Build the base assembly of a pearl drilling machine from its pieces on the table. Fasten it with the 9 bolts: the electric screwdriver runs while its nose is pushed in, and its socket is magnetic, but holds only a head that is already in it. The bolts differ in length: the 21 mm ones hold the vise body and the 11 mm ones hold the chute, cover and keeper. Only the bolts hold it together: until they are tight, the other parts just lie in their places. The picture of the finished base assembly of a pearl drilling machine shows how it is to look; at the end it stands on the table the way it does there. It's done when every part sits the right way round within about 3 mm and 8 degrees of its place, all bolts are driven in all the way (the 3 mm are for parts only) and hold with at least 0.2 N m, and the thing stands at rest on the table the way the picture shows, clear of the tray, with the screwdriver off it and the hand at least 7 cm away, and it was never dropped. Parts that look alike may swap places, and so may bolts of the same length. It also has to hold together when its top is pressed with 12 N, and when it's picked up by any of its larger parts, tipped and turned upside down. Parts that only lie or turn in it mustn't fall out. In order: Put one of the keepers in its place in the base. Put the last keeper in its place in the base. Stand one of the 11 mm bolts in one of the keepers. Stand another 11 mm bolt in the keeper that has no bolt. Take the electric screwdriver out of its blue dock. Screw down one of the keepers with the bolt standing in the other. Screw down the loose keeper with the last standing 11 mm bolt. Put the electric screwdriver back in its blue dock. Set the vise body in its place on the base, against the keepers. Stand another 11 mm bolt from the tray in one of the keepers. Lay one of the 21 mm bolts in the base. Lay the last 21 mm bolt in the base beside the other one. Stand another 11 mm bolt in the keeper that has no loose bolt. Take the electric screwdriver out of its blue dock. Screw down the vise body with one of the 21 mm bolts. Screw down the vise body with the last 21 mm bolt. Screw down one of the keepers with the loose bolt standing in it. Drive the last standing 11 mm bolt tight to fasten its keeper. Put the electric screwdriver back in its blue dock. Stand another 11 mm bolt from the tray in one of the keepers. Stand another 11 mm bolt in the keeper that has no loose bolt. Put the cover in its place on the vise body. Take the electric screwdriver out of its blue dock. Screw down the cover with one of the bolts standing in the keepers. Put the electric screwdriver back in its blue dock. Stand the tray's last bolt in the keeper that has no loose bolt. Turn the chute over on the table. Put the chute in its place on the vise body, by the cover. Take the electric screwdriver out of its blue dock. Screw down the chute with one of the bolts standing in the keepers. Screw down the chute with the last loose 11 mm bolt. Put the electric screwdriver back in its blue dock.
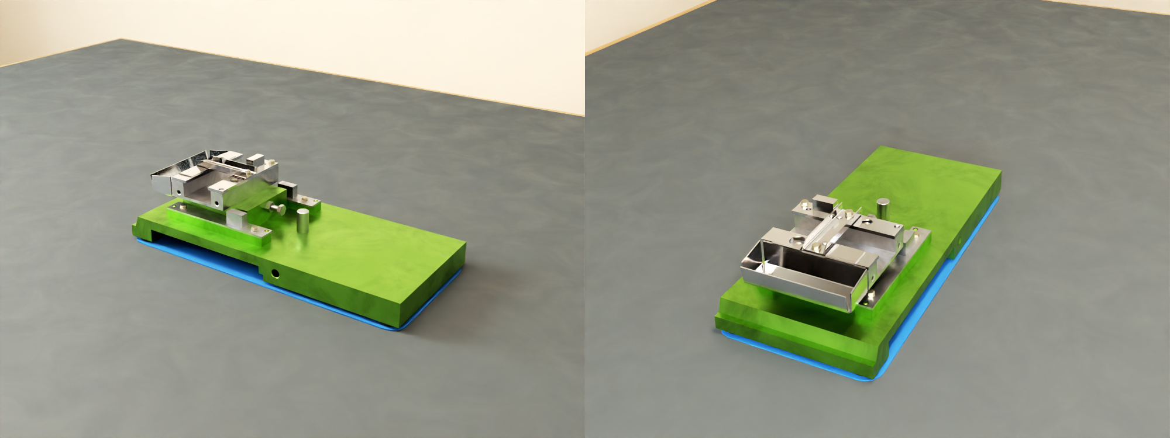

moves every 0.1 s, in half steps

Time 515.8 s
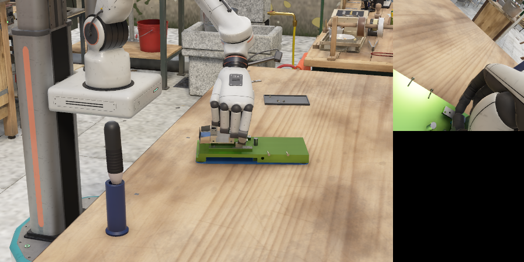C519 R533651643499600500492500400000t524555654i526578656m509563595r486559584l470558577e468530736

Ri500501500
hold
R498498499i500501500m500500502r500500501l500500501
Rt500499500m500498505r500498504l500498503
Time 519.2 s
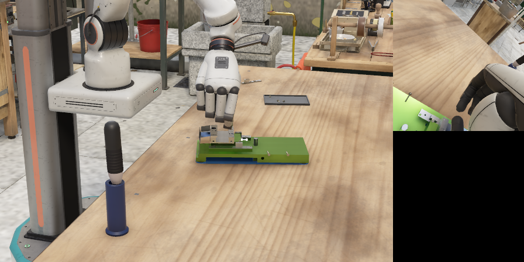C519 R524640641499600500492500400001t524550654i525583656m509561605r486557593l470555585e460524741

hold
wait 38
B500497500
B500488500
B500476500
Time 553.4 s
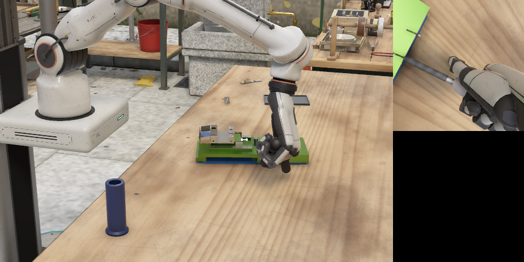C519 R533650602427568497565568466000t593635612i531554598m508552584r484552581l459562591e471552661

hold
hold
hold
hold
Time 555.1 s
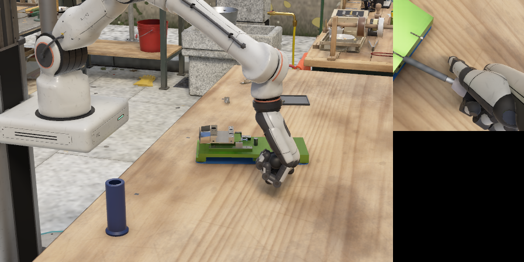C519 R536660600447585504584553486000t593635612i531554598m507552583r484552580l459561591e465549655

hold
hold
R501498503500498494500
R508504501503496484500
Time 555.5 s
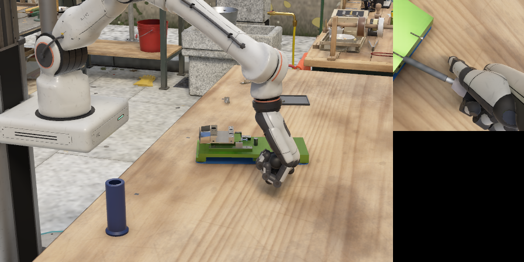C519 R537660600448586503584552486000t593635612i531554598m507552583r484552580l459561591e465549655

R513510501505492474500
R513512501504492469500
R511510500504492469500l500500499
R511510500504492469500
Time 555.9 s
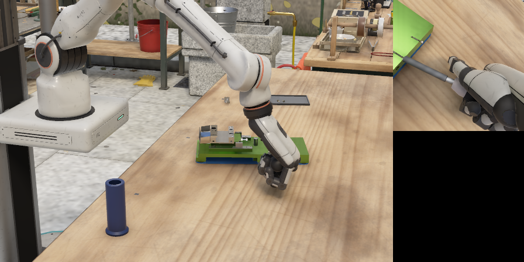C519 R541664599465594504593535493000t593635612i531554598m507552583r484552580l459561591e460546654

R511510500503494473500
Rm500501497
Ri500500496
R499498502499500497500
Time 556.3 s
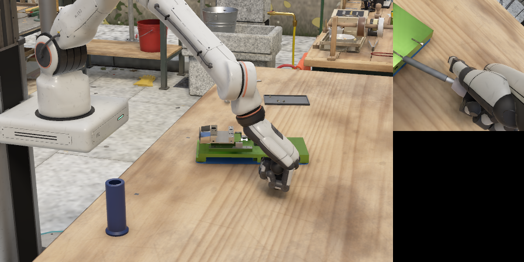C519 R543666599476597505597524495000t593635612i531554598m507552583r484551580l459561591e458545653

hold
R499496502m500501497
hold
hold
hold
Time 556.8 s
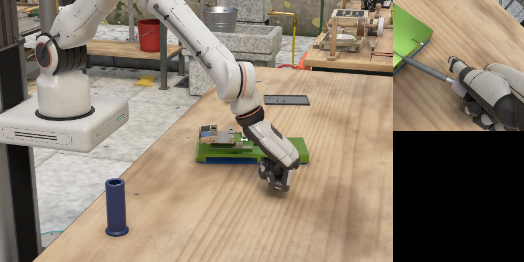C519 R543666599476597505597524495000t593635612i531553597m508552583r484551580l459561591e458544653

hold
R503500503500496489500
R508504506502494479500
R509508504503494473500
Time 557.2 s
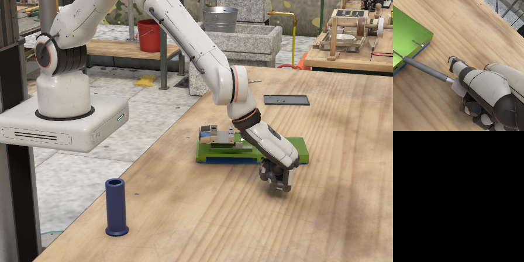C519 R545667599486599505599514498000t593635612i531553597m508552583r484551580l459561591e457544652

R512508503504494469500r499501498l500500499
R512508503504494469500
R511506505504494469500
R507502503501496477500m500501497r500501497
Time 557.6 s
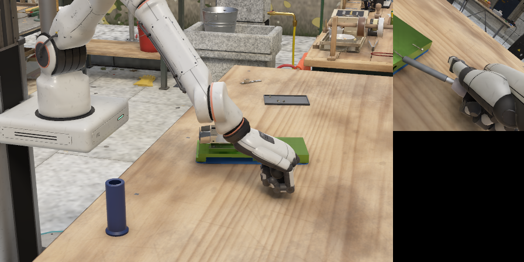C519 R549669600506599508600494503000t593635612i531553597m508552583r483551580l459561591e455545649

hold
hold
R498498504i500500496m500501496l500500499
hold
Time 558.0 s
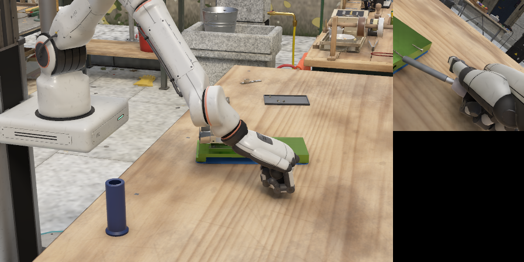C519 R549669600509599508600491503000t593635612i531553597m508552582r484551579l459561591e455545648

hold
hold
Rl500500499
R500498504500498496500
R508504506503496482500
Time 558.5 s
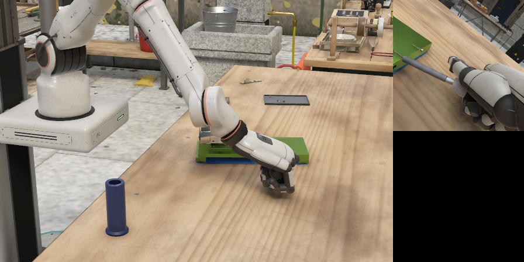C519 R549669600510599508599490503000t593635612i531553597m508552582r484551579l459560590e455546648

R513510505507494473500
R515510506509494469500l500500499
R513506505505496472500
R507502503503500484500
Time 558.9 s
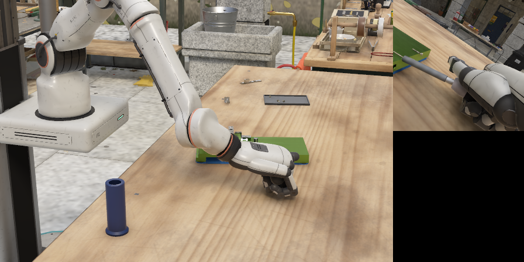C519 R554671601529595515595470506000t594635612i531553596m508551582r484551579l459560590e455551643

R500500500500500494500
Ri500500496
hold
R499498502
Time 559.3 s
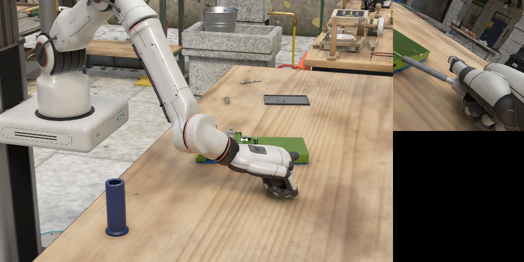C519 R554671601532594516594467505000t594635612i531553596m508551582r484551579l459560590e455552642

hold
hold
R499496502498500499500
R506494502498500488500
R511492500497498477500
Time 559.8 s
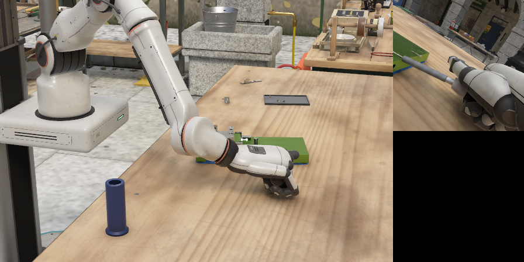C519 R556670601537592515592462506000t594635612i531552596m508551582r484551579l459560590e455552641

R513492501498496473500
R512492503497496475500
R508494501499498482500
hold
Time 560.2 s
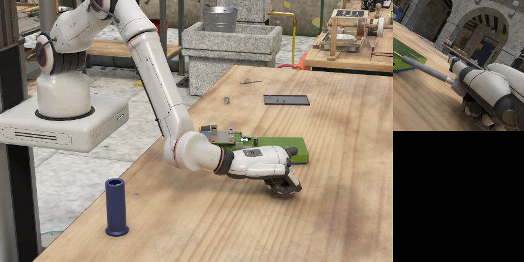C519 R559669601550585515585448508000t594635612i531552596m508551582r484551579l459560590e455556638

R499498497r500501497
R496496494
R498494490499502502500
R498490488l500500499
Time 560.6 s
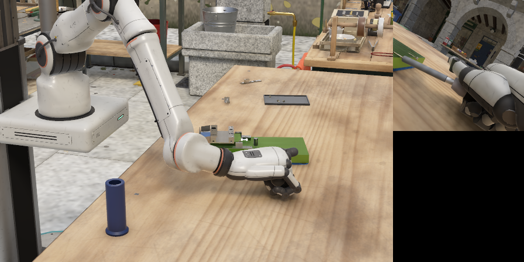C519 R558669600550585515585448508000t594635612i531552596m508551581r484551579l459560590e455557638

R499486491
R499482493
R499480497
R500478500l500500499
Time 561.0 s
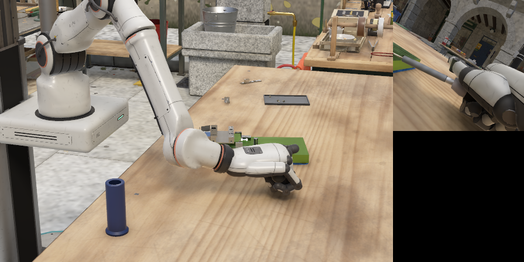C519 R558666598550585515585449507000t594635612i531552596m508551581r484551578l460560590e454556638

R499486502499500502500
hold
hold
hold
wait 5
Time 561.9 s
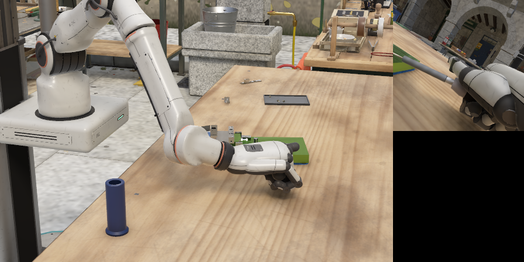C519 R559665598550586515586449508000t594635612i531552596m508551581r484551578l460560590e454555638

hold
hold
hold
hold
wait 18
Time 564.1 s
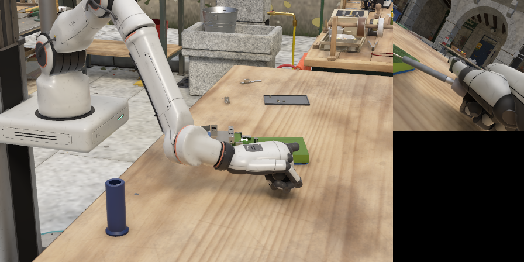C519 R559665598550586515586449508000t594635612i531552596m508551581r484551578l460560590e454555638

hold
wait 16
R497492501
R497468503494498504500
R496444505488494508500
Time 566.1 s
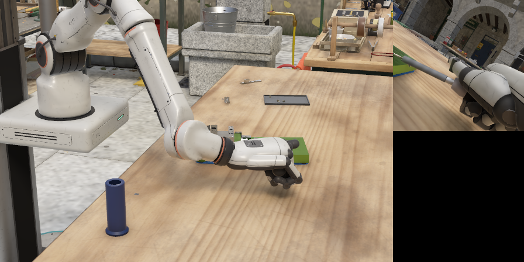C519 R558661598548587513586450510000t594635612i531552596m508551581r484551578l460560590e453553639

R500436506480490516500
R500442504475490522500
R502444505472490525500
R501448507470490524500
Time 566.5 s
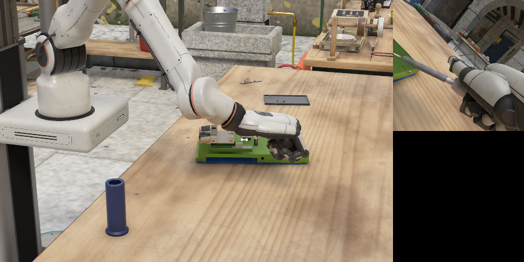C519 R558650598534594499591468524000t594635612i531552596m508551581r484551578l460560590e451543648

R500450511469492522500
R499448513467494521500
R499448517468496519500
R500448520466496518500
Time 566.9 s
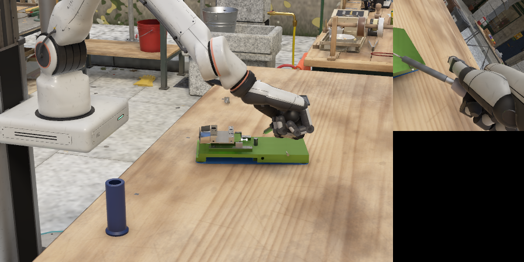C519 R557640599520595477594489533000t594635612i531552596m508551581r484551578l460560590e449534659

R498448521465496516500
R497450523466496514500
R497448527465496511500
R499446534464494509500l500500499
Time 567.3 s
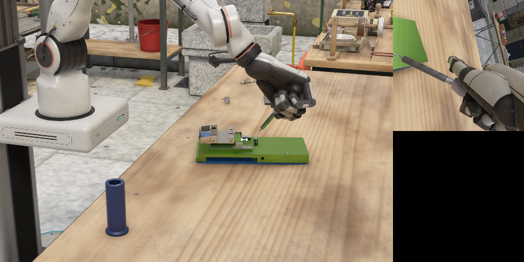C519 R557629603513587453593507537000t594635612i531552596m508551581r484551578l460560590e444526671

R497448538464494504500
R494452539464492502500
R494454541465490500500
R494456541467488497500
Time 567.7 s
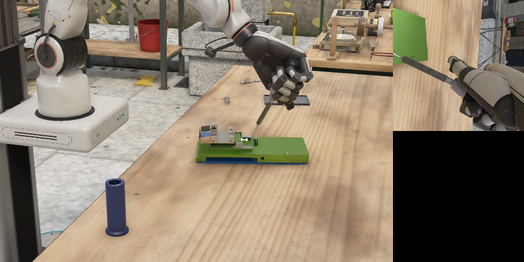C519 R556618610516571431590518540000t594635612i531552596m508551581r484551578l460560590e437520682

R494462541470486494500
R492468540473486493500
R490470544475484492500l500500499
R489470547476480490500
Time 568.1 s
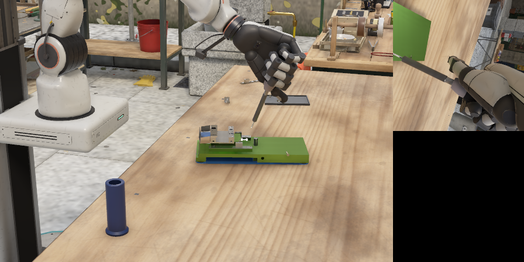C519 R556610618530553421586521546000t594635612i531552596m508551581r484551578l460559589e428517689

R486474544479480489500
R486480539485480489500
R485484535489480489500
R483486534489476489500
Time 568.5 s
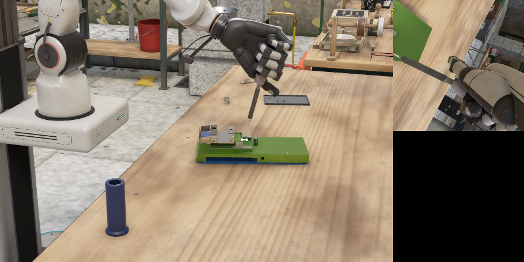C519 R554605626546539420580520556000t594635612i531552596m508551581r484550578l460559589e419515693

R481488535489470489500
R480492533493466491500
R482496532497464492500
R488502529501462498500l500500499
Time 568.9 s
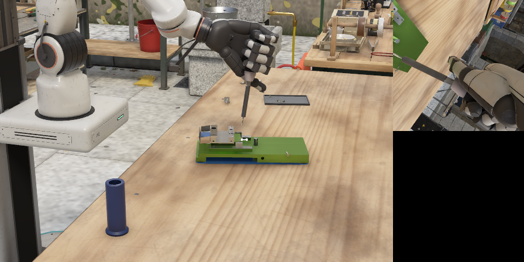C519 R551603635568530433564519574000t594635612i531552595m508551581r484550578l460559589e413514695

R494508526503462503500
R498512521504464506500i500500496
R502512520504464510500
R504512521505466515500r499501497
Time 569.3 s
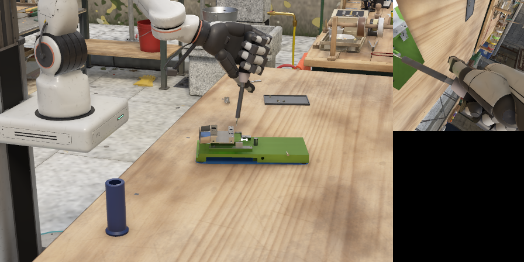C519 R552605641582534453543520588000t594635612i531552595m508551581r484550578l460559589e417515692

R504518521504468517500l500500499
R503522512505478515500
R502522501504490510500
R499514497
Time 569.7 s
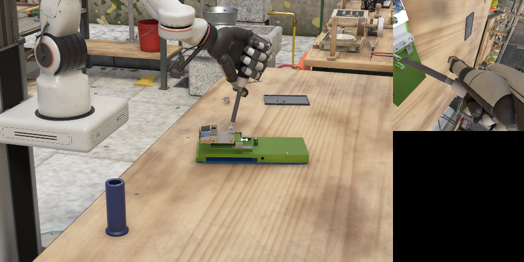C519 R552611646585543468525521595000t594635612i531552595m508551581r483550577l460559589e422516688

R498506499503500503500l500500499
hold
hold
hold
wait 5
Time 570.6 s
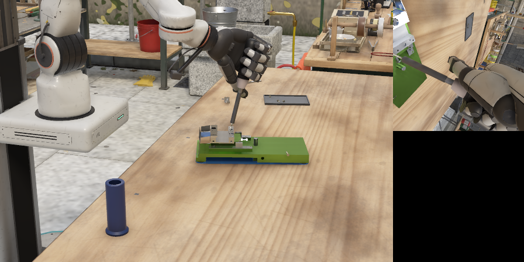C519 R552612645584544468525521595000t594635612i531552595m508551580r483550577l460559589e423516687

hold
hold
hold
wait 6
R498498499
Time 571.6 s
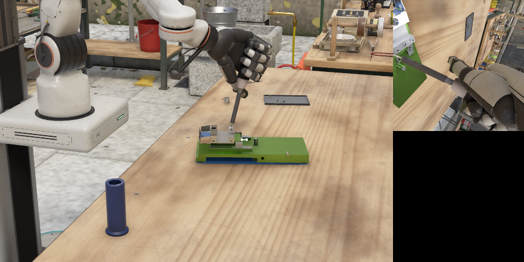C519 R552612645584544468525521595000t594635612i531552595m508551580r483550577l460559589e423516687

R502500496
R503500493
R500502494
hold
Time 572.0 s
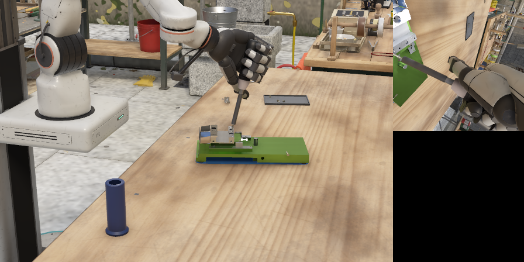C519 R553612644584544468525521595000t594635612i531552595m508551580r483550577l460559589e424516686

R497502501
R497502501
R498502499
R498500499
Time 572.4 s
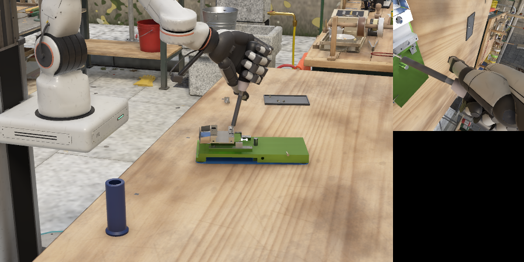C519 R553613644584544468525521595000t594635612i531552595m508551580r483550577l460559589e425516686

R498500499
R497502501
R497502501
R497502501
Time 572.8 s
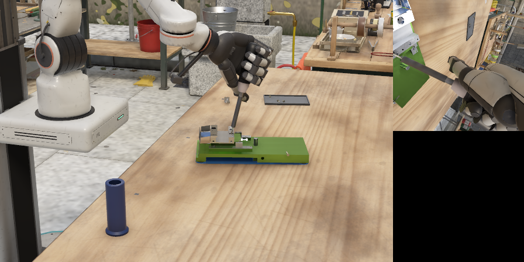C519 R553614644584544468525521595000t594635612i531552595m508551580r483550577l460559589e425516686

hold
R497498501
hold
hold
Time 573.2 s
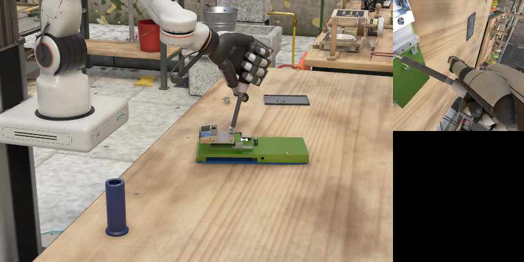C519 R553614644584544468525521595000t594635612i531552595m508551580r483550577l460559589e425516686

hold
hold
hold
hold
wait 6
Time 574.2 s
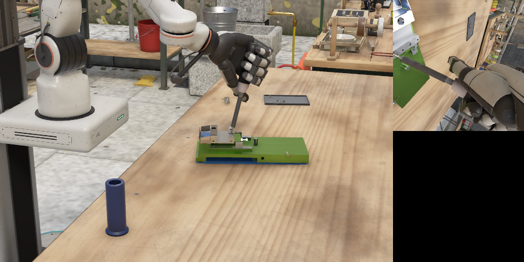C519 R553614644584544468525521595000t594635612i531552595m508551580r483550577l460559589e425516686

hold
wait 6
R499498502
hold
R498498504
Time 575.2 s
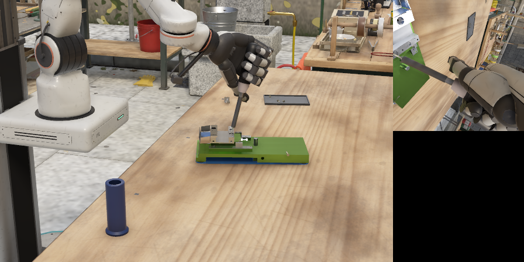C519 R553614645584544468525521595000t594635612i531552595m508551580r483550577l460559589e425516686

R498498504
R499500502
R499500502
R499500502
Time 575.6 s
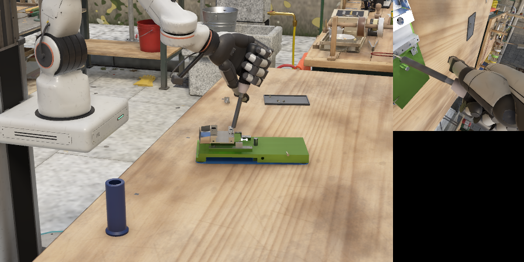C519 R553615645584544468525521595000t594635612i531552595m508551580r483550577l460559589e425516686

R501500503
hold
hold
R499498502
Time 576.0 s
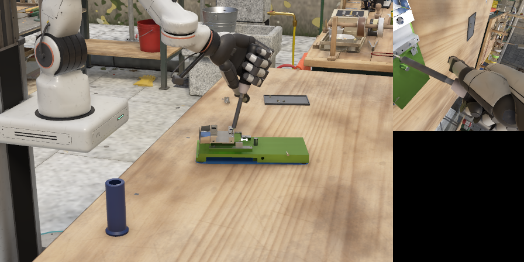C519 R553615645584544468525521595000t594635612i531552595m508551580r483550577l460559589e425517686

hold
R500500500
R496498498503500497500
R487494495506500492500
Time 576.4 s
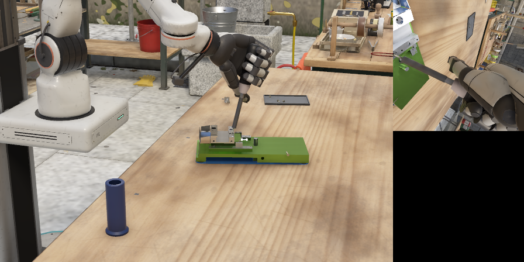C519 R553615645585543469525519595000t594635612i531552595m508551580r483550577l460559589e426517685

R480494491508500486500
R477496488509500484500
R477496488509500484500
R478496486509500484500i500500496
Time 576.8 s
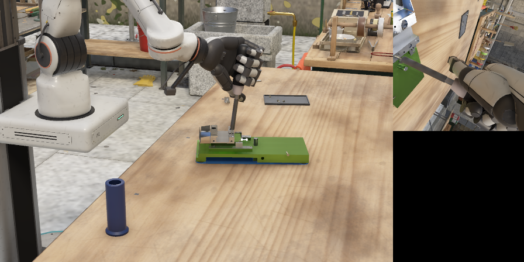C519 R549613643589535472526511596000t594635612i531551594m508551580r483550577l460559589e425517684

R479496487509500484500l500500499
R477498488509500484500
R480496490508502486500
hold
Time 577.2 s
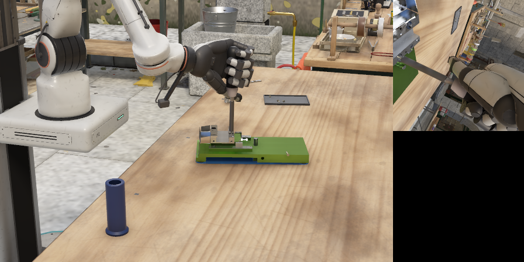C519 R545612641592527473528502596000t594635612i531551594m508551580r483550577l460559588e426518680

hold
hold
R498498499
hold
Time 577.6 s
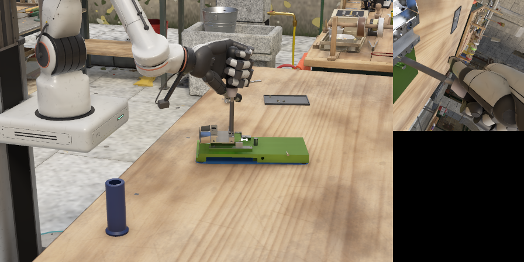C519 R545612640592527473528502596000t594635612i531551594m508551580r483550577l460559588e426518680

hold
hold
hold
hold
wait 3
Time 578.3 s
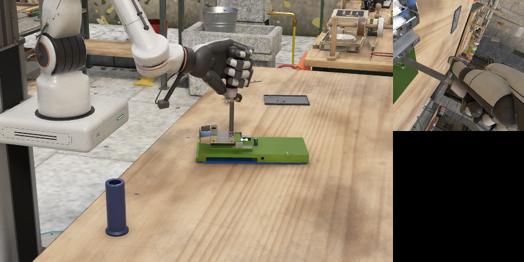C519 R545612640592527473528502596000t594635612i531551594m508551580r483550577l460559588e426518680

hold
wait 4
R499502502
R499506502
R497508501
